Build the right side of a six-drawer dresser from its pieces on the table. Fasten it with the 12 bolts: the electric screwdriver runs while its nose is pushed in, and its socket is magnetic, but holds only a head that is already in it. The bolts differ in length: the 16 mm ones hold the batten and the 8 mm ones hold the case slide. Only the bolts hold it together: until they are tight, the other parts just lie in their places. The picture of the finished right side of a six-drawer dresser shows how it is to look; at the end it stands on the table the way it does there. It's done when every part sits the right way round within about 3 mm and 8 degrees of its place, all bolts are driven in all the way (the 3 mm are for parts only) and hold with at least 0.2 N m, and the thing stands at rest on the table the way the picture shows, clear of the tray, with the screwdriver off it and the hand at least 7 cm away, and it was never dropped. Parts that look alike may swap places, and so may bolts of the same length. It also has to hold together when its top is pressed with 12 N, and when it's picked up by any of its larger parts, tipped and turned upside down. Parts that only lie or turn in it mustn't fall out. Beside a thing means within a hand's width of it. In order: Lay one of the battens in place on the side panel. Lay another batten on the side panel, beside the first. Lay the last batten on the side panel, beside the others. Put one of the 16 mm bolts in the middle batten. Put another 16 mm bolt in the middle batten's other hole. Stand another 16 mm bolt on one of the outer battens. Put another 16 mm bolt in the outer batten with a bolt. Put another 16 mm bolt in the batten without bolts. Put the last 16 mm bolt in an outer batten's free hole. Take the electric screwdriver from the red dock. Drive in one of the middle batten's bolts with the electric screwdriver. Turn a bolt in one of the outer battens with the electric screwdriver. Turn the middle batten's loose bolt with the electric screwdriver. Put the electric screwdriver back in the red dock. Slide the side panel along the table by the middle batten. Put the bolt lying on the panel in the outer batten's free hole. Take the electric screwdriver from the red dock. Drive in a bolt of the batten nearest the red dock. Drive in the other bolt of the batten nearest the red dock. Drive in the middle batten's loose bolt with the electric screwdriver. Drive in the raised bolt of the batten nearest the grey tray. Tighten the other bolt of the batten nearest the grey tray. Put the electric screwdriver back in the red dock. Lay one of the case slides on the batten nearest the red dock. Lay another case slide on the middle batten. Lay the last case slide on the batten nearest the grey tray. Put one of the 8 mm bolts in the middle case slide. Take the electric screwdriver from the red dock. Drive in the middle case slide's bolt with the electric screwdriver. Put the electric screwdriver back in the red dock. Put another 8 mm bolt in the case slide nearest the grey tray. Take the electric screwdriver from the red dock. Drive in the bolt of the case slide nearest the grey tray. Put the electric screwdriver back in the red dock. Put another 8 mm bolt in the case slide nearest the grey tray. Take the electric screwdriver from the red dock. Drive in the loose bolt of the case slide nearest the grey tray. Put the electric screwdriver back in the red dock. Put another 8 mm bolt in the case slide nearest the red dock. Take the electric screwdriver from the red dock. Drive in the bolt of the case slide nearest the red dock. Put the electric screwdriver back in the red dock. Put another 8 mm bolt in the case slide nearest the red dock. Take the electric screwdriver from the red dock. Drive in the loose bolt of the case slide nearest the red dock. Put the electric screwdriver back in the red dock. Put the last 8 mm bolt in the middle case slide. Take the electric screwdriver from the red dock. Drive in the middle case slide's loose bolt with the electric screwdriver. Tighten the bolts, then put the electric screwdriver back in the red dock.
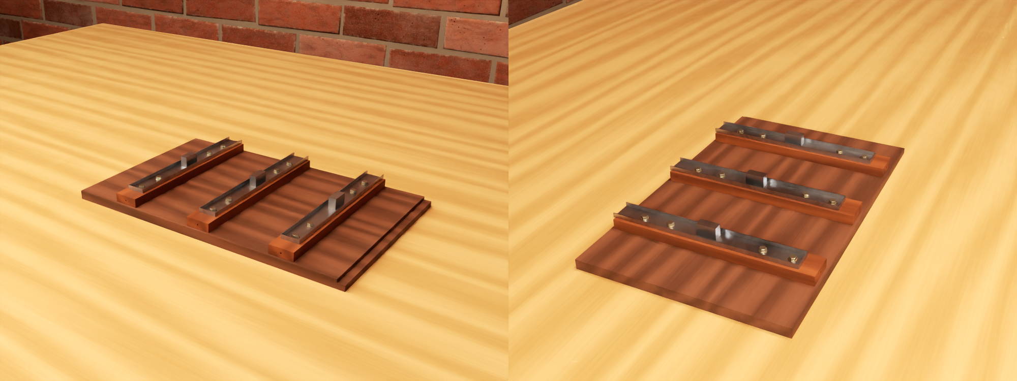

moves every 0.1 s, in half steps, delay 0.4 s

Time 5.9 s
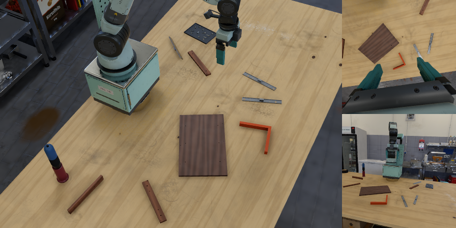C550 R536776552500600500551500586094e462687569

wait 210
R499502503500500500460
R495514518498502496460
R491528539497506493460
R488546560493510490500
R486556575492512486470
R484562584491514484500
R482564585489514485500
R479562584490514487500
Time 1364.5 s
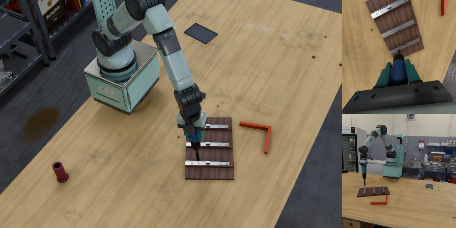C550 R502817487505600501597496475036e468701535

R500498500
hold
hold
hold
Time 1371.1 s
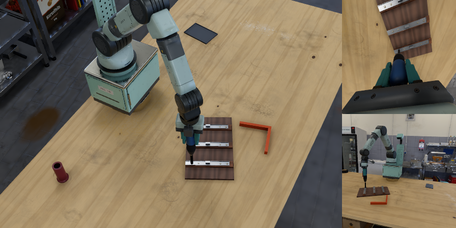C550 R499824488500600500598500483036e471704533

hold
hold
hold
hold
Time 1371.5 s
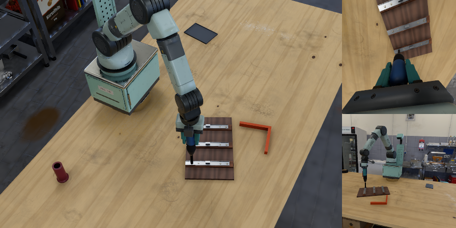C550 R499825488500600500599500483036e471704533

hold
hold
hold
hold
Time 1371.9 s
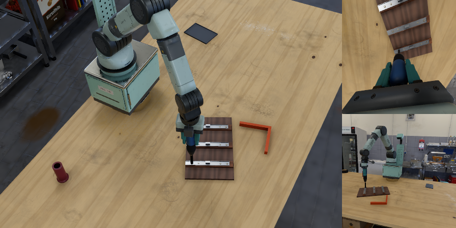C550 R499825488500600500598500483036e472704533

hold
hold
hold
hold
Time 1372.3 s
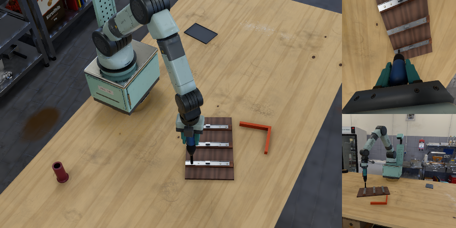C550 R499825488500600500598500483036e472704533

hold
hold
hold
hold
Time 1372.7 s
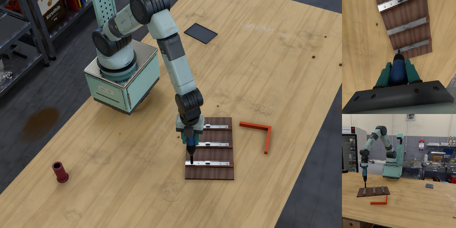C550 R499825488500600500598500483036e472704533

hold
hold
R496504500499500498500
R494502501499500494500
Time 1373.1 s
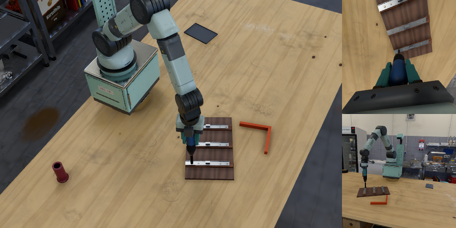C550 R499825488500600500598500483036e472704533

R482502499500500487500
R473502499502500479500
R466504498504502474500
R464506499503500472500
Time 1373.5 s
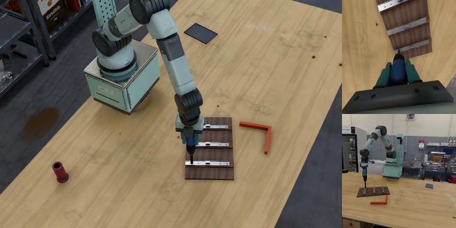C550 R499825488501600500598499483036e471704533

R463508497502500471500
R463508497503500472500
R468510497504500476500
R472510497502500479500
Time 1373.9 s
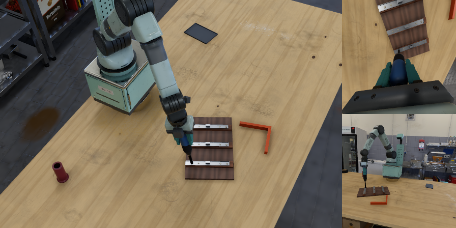C550 R493825488517599501597484482036e460701528

R482502499501500488500
R491492500500500496500
R498482501
R502474499501500502500
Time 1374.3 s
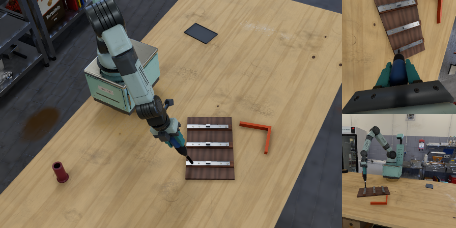C550 R486826487537593503592464482036e438702518

R502468499500500504500
R501464497500500509500
R477466493498500510500
R448466487500500509500
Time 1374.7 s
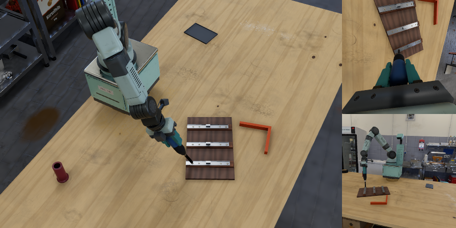C550 R484825488540592503590461482036e431702517

R419468482499500507500
R404466478499500507500
R393466477498500510500
R394468480501500511500
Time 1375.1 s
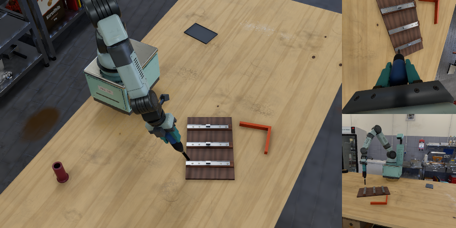C550 R482818487534594502593467482036e436697524

R395472482500500509500
R390472480498500510500
R391474484498500510500
R390474486501500511500
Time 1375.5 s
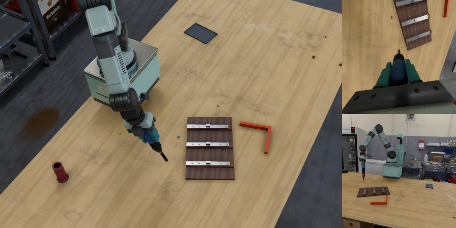C550 R462812483528596502594472483036e430692530

R389476489501500511500
R389478489498500510500
R388480492498500510500
R389480493498500510500
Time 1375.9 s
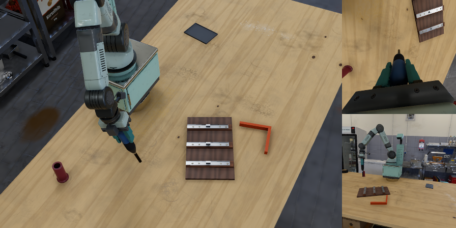C550 R439806480522598501596479483036e424690534

R390480495501500511500
R388482496501500511500
R388484501500500509500
R389486502498502510500
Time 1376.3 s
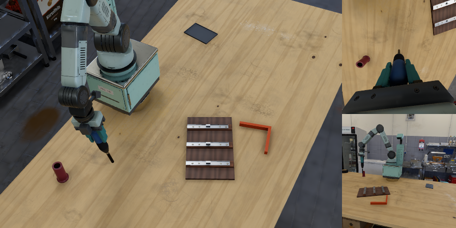C550 R416802478515599501597486483036e419689537

R396488504498500510500
R404492502498500510500
R418498502500500509500
R433502502501500506500
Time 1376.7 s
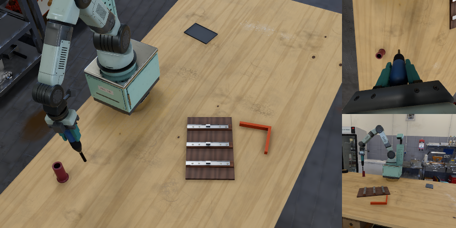C550 R393799478508600501598492483036e414689537

R457508502500500504500
R477514502
R494512501
R498506501
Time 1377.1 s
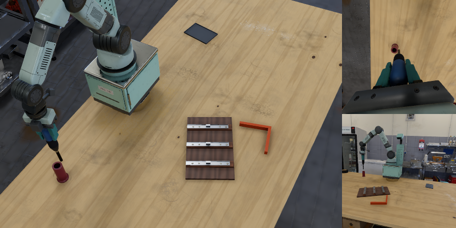C550 R375798479501600500598499483036e408691536

hold
hold
hold
hold
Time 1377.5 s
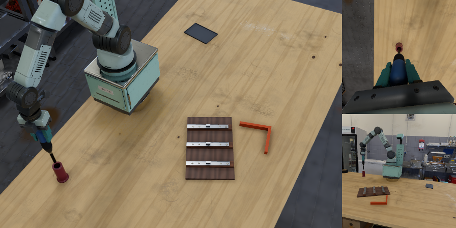C550 R370801479500600500598500483036e406693534

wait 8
R500514500
R500534500
R502554499
R502562499
R500564500
R498560501
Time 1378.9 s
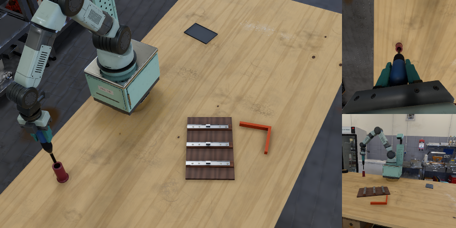C550 R370802479500600500598500483036e406693533

R500548500
R502540499
R502532499
R500524500
